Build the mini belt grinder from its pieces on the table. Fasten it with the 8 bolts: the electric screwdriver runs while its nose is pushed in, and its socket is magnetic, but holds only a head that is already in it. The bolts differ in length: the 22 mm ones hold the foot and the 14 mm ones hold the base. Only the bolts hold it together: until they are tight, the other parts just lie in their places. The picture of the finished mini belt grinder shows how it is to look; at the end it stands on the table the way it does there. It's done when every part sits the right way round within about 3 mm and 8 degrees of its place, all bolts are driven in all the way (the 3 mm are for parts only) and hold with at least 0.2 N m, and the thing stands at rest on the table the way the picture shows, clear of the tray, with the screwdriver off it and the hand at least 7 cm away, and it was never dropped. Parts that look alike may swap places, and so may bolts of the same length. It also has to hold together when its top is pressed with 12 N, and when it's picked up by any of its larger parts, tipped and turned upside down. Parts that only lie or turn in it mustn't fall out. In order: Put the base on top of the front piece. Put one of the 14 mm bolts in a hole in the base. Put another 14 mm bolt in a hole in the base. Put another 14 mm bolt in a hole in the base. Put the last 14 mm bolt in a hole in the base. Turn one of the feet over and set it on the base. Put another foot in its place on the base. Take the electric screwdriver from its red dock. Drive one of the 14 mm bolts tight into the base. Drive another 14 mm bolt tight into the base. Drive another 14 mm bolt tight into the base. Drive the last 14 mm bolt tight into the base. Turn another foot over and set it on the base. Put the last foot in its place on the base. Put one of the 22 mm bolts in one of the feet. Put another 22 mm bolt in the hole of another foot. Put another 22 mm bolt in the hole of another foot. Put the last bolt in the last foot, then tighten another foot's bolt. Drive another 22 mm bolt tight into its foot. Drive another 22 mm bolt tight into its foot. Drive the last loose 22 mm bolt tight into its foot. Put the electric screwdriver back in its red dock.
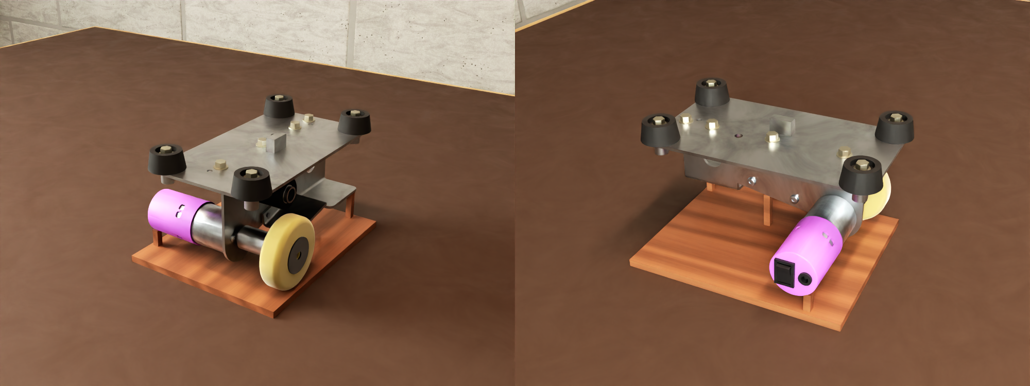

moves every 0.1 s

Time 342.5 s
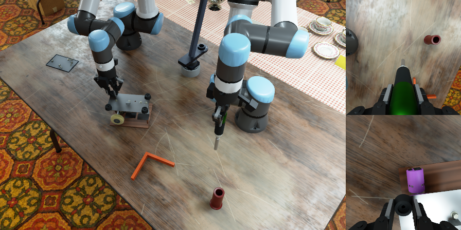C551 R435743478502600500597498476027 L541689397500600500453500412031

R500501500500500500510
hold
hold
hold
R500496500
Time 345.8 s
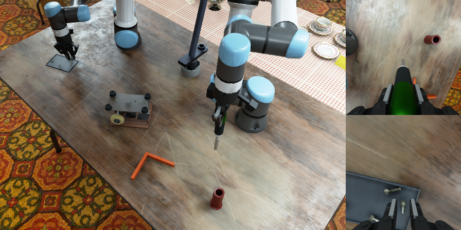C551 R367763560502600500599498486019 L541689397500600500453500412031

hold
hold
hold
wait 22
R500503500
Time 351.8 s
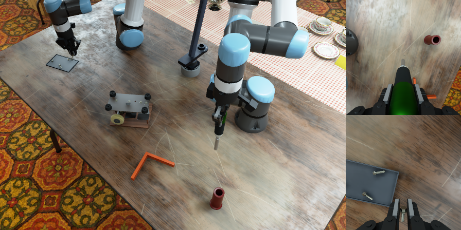C551 R377746550505600507598496483011 L541689397500600500453500412031

R534475467512504491500
R535477465513505490500
R537480464514505490500
R537482463514504490500
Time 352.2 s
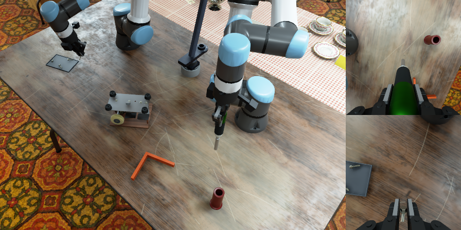C551 R393735536517595526596490475011 L541689397500600500453500412031

R537484462515504491500
R537486462515505491500
R537488462515505491500
R537490462516505491500
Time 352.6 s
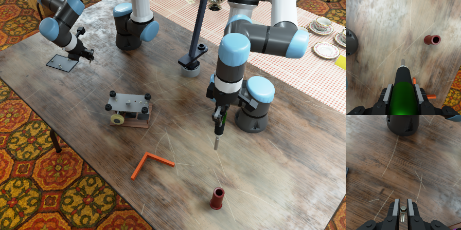C551 R408729519529584545593486467011 L541689397500600500453500412031

R538491461516505491500
R538492460516504491500
R537493461517504492500
R538494461517504492500
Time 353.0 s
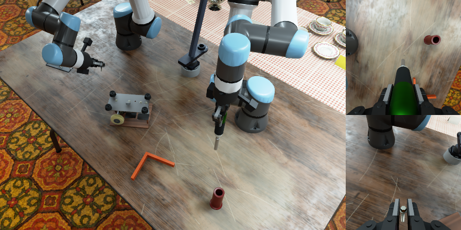C551 R424724502540568562590485458011 L541689397500600500453500412031

R538496461517504493500
R538498460517504493500
R538499460518503493500
R538499462518503493500
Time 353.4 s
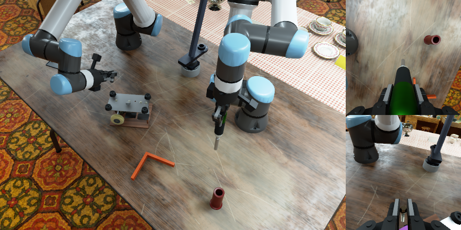C551 R440722485548547574587489451011 L541689397500600500453500412031

R539501461518503493500
R538503461517503493500
R538506462515502494500
R539509462512502495500
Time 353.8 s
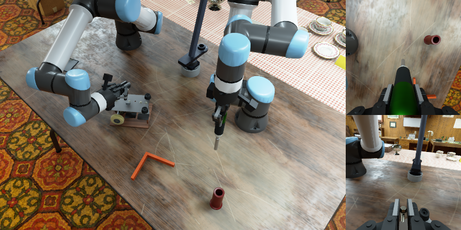C551 R456723467553526581584494447011 L541689397500600500453500412031

R537512465509501496500
R533515469507501497500
R525519477
R514520488
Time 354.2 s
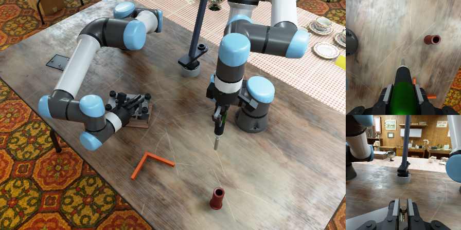C551 R470729454554517583584496446011 L541689397500600500453500412031

R506517495
R503513498 L500499500
R501507499
hold
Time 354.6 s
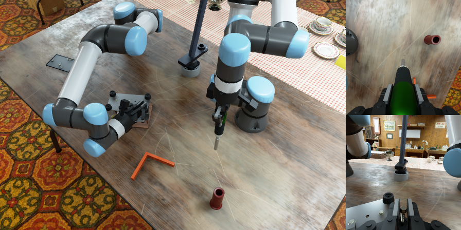C551 R471735452555515582584496445011 L541689397500600500453500412031

hold
hold
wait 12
R500502500
R500505500
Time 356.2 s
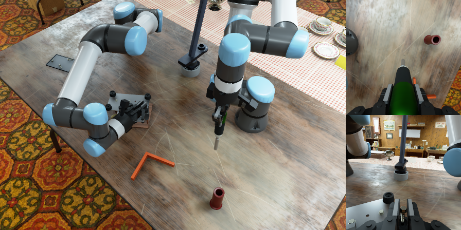C551 R471735452555516582584496445011 L541689397500600500453500412031

R500505500
R500504500
R500503500
R500503500
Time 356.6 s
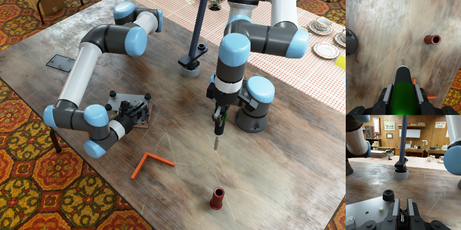C551 R471737453555516582584496445011 L541689397500600500453500412031

hold
hold
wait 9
R500501500
R500503500
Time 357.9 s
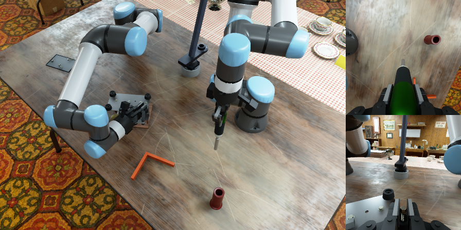C551 R471738452555516582584496445011 L541689397500600500453500412031

R500504500
R501504500
R501503500
R500502500
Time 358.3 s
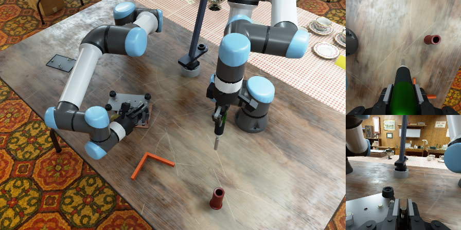C551 R472739452555516582584496445011 L541689397500600500453500412031

R499502500
R500503500
hold
R500501500
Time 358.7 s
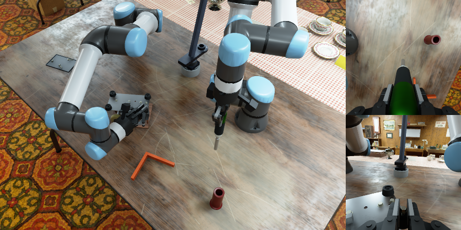C551 R471740452555516582584496445011 L541689397500600500453500412031

hold
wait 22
R500500500500500500514
R500500500500500500508
hold
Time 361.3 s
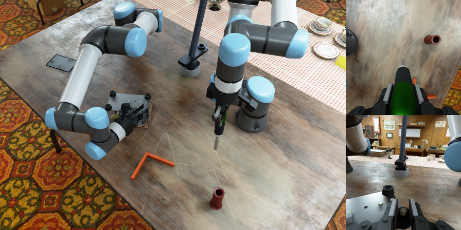C551 R471740452555516582584496445018 L541689397500600500453500412031

hold
R500498500
R500492500
R498486502
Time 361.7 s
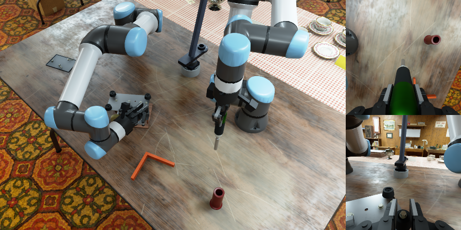C551 R471738453555516582584496445019 L541689397500600500453500412031

R492482507
R484481513499500500500
R474483521497500500500
R466488528494499500500
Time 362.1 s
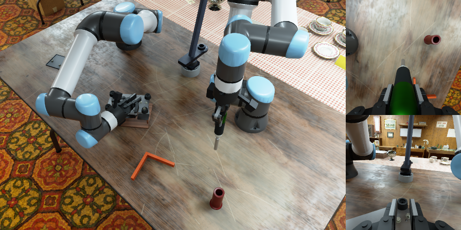C551 R463730460555518582583494445019 L541689397500600501453500412031

R463492532490498499500
R461494533486497499500
R460496532483496499500
R460497532480495499500
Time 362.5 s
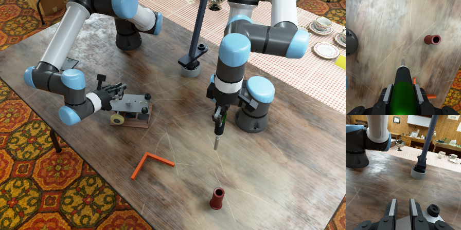C551 R446728475553533578585480451019 L541689397500600501453500412031

R460498532479494500500
R459500532479493500500
R458502533479492501500
R459502533479492501500
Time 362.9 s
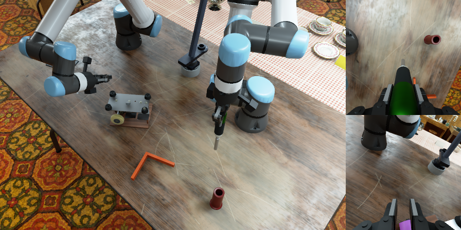C551 R428729490546555569588467467019 L541689397500600501453500412031

R459502533479491501500
R459504533480490502500
R459504532480490502500
R458504532481489503500
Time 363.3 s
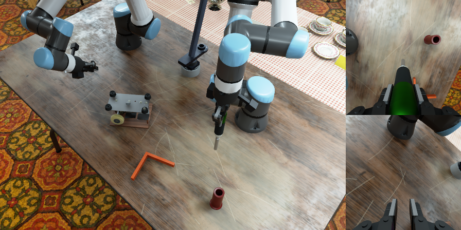C551 R411731505538574556591460490019 L541689397500600501453500412031

R458505532482489504500
R459506532482488504500
R460507532482487504500
R459508533482487505500
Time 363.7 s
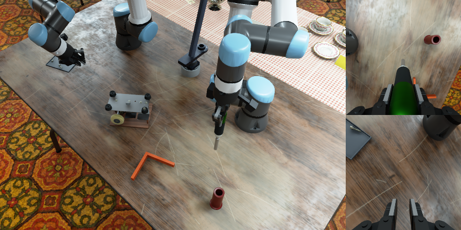C551 R393734519527588539592465516019 L541689397500600501453500412031

R460509532483487506500
R459510532484487506500
R459512531485487507500
R459513532485487508500
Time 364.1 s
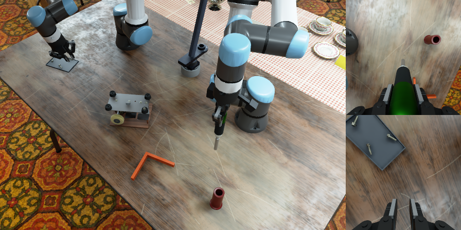C551 R376740534514597520589479540019 L541689397500600501453500412031

R460515532486487508500
R462518530488488508500
R463521529490490507500
R466524528492492506500
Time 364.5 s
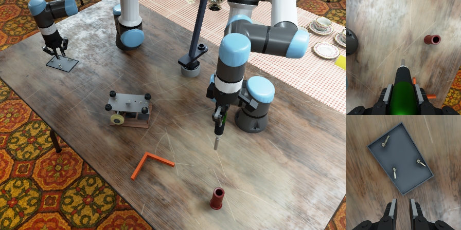C551 R360748547504600503583495556019 L541689397500600500453500412031

R471528524495494505500
R478529518497497504500
R486526511
R492521505500499502500
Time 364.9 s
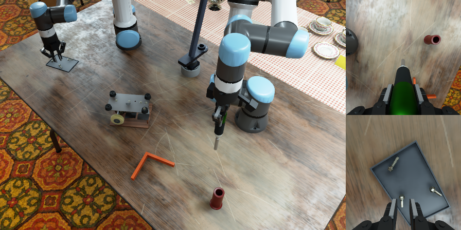C551 R352760554500600499580500559019 L541689397500600500453500412031

R497515501
R499509500
hold
hold
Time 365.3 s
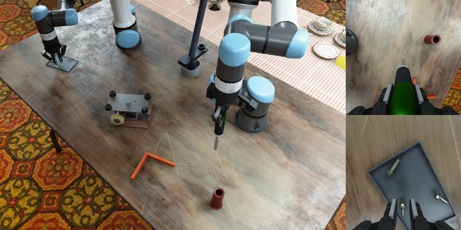C551 R351763554499600499580501560019 L541689397500600500453500412031

R500500500
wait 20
R500501500
R499504500
R499506500
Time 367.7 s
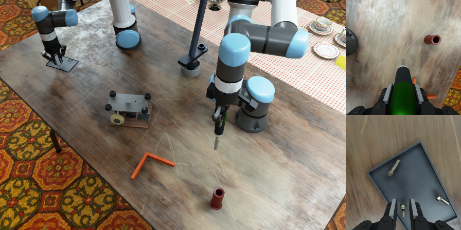C551 R351765554499600499580501560019 L541689397500600500453500412031

R500506500
R500505500
R500505500
R500504500
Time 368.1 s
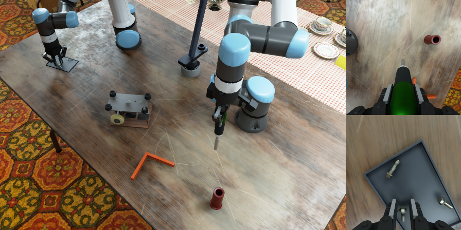C551 R351767554499600499580501560019 L541689397500600500453500412031

hold
hold
R500501500500500500481
hold
hold
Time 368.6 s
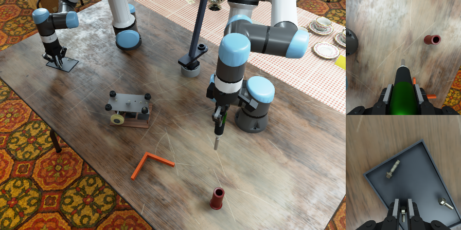C551 R351767554499600499580501560011 L541689397500600500453500412031

hold
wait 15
R500498500
R500493500
R501485499
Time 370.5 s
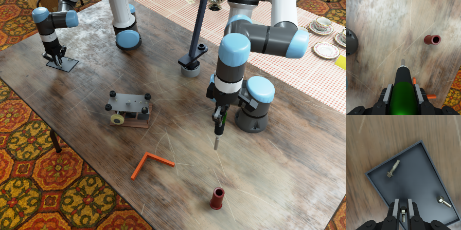C551 R351765554499600499580501560011 L541689397500600500453500412031

R505475497
R510468493501500500500
R519464488503500502500
R527464483505500503500
